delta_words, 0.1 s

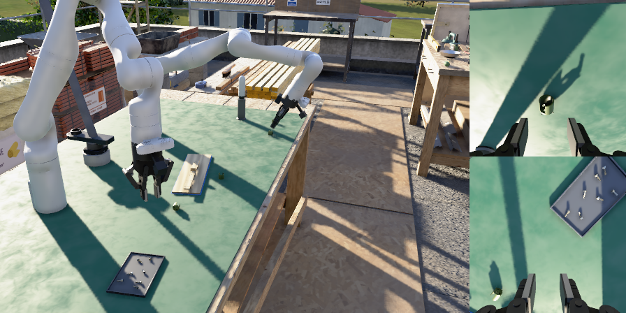R -215 539 947, 0 100 0, -84 0 -54, 26. L 191 635 1742, -43 89 16, -35 0 -94, 42. Camera 702, 0 42 91, 100 -1 0

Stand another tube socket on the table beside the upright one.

R right 0 L left 1 down 2 near 1 tipaway 0
